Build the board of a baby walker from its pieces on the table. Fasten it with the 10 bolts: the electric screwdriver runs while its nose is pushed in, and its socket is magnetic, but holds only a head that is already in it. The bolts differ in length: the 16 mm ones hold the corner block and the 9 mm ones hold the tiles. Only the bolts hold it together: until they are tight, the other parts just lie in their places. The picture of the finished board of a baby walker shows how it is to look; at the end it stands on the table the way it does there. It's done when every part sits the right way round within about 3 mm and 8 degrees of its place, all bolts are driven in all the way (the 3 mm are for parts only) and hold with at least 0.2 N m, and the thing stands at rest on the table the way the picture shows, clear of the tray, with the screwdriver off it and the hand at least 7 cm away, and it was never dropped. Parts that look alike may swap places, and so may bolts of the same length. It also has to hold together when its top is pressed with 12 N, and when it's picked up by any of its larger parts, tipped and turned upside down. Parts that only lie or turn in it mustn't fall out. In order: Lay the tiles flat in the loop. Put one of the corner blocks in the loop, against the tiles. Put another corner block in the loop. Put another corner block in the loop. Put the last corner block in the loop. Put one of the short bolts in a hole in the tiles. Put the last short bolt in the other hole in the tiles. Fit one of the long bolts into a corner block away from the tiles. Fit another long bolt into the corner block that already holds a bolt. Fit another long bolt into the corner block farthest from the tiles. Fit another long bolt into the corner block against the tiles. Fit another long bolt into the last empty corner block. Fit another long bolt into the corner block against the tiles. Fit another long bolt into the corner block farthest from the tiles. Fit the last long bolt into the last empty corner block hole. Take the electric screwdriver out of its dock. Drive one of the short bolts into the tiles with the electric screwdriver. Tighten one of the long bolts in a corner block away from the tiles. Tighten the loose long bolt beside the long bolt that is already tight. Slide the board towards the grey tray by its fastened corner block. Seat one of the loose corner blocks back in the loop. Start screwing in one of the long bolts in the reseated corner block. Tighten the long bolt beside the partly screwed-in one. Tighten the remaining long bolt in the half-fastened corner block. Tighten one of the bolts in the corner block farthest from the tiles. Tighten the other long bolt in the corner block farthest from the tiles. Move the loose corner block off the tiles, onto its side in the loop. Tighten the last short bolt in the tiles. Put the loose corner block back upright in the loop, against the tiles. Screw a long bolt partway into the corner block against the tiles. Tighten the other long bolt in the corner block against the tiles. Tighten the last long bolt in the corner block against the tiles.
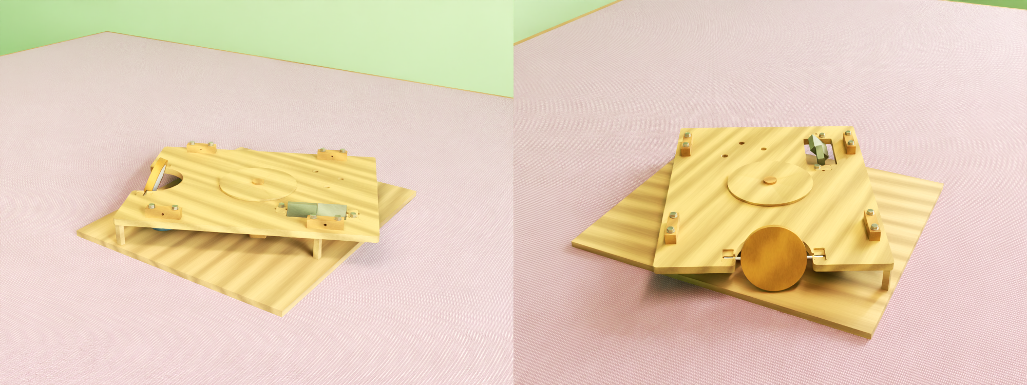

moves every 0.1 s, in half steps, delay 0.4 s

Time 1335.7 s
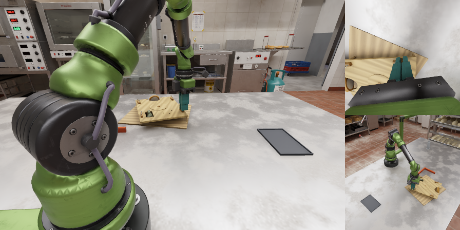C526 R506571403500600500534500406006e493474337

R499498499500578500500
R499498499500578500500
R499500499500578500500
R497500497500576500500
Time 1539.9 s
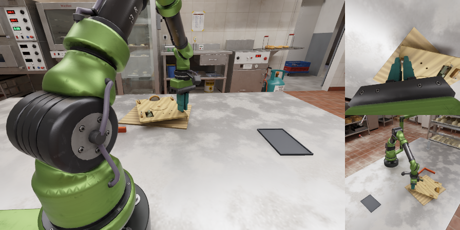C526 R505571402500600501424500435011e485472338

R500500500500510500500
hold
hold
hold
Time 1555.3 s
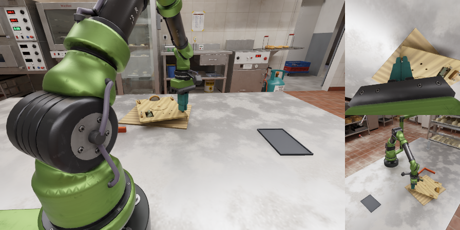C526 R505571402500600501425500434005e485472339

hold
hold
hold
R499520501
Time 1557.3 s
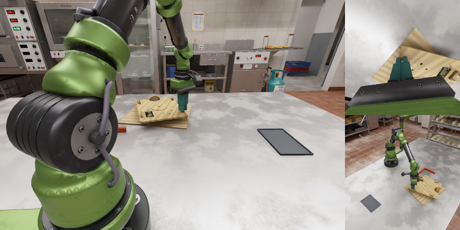C526 R505571402500600501425501434005e485472338

hold
hold
hold
hold
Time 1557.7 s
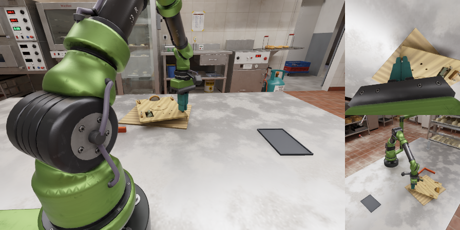C526 R505571402500600501425501434005e485472338

hold
hold
hold
hold
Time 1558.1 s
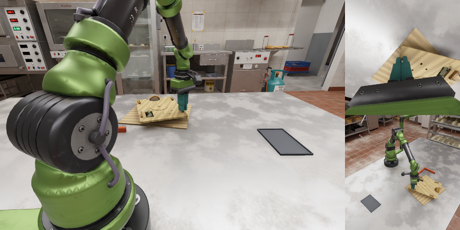C526 R505571402500600501425501434005e485472338

hold
hold
hold
hold
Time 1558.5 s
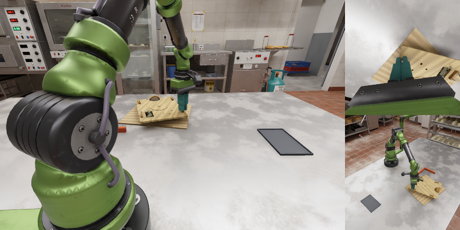C526 R505571402500600501425501434005e485472338

hold
hold
hold
hold
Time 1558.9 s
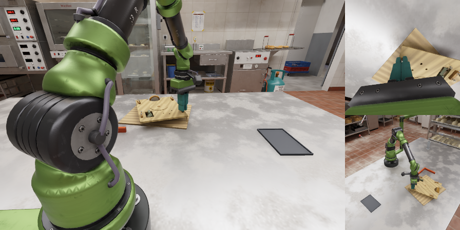C526 R505571402500600501425501434005e485472338

hold
hold
hold
hold
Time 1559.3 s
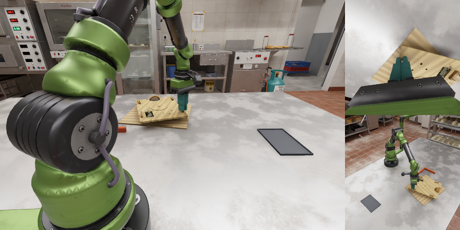C526 R505571402500600501425501434005e485472338

hold
hold
hold
hold
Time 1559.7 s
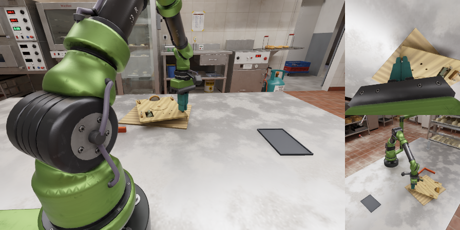C526 R505571402500600501425501434005e485472338

hold
hold
hold
hold
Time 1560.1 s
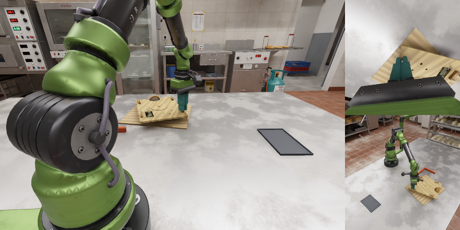C526 R505571402500600501425501434005e485472338

hold
hold
hold
hold
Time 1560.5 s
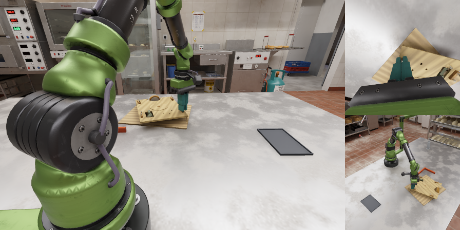C526 R505571402500600501425501434005e485472338

hold
hold
hold
hold
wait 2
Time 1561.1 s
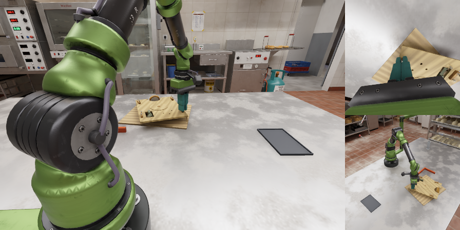C526 R505571402500600501425501434005e485472338

hold
hold
hold
hold
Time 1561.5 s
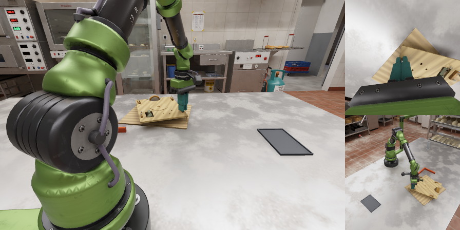C526 R505571402500600501425501434005e485472338

hold
hold
hold
hold
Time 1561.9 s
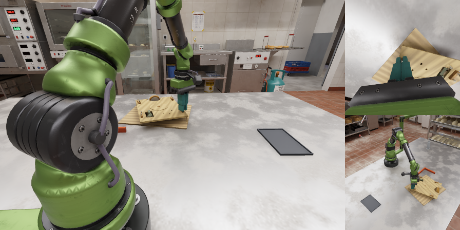C526 R505571402500600501425501434005e485472338

R499522499
hold
R497522497
hold
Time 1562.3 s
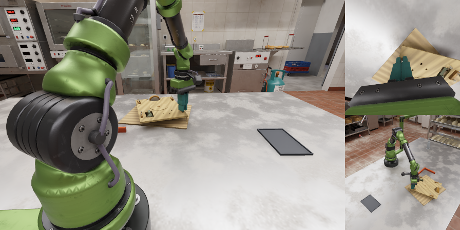C526 R505571402500600501425501434005e485472338

hold
hold
hold
hold
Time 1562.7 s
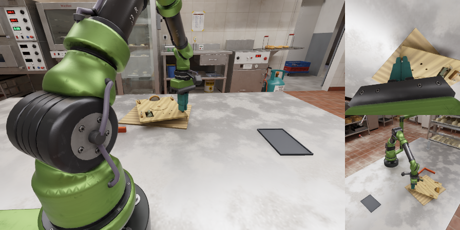C526 R505571402500600501425501434005e485472338

hold
hold
hold
hold
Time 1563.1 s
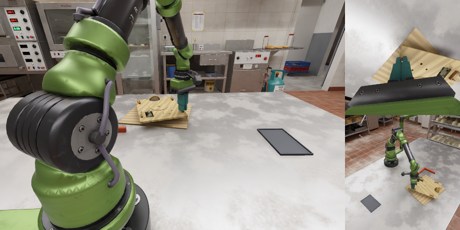C526 R505571402500600501425501434005e485472338

hold
hold
hold
hold
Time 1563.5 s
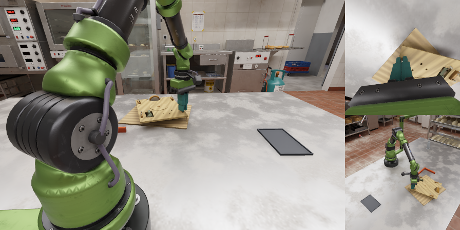C526 R505571402500600501425501434005e485472338

hold
hold
hold
hold
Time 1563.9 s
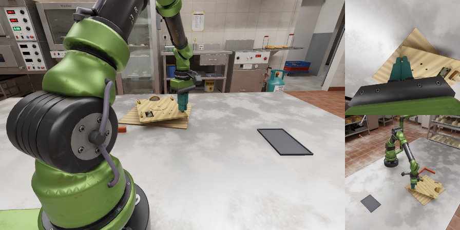C526 R505571402500600501425501434005e485472338

hold
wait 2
R497522497499508501500
R497522497499524501500
R498524496499536501500
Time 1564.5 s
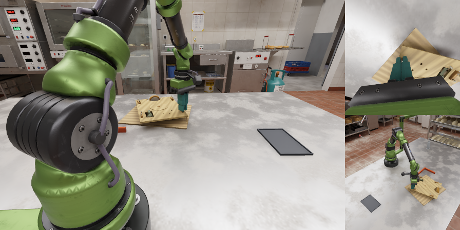C526 R505571402500600501425501434005e485472338

R498524496499540501500
R498524496499540501500
R498524496499538501500
R498524496499528501500
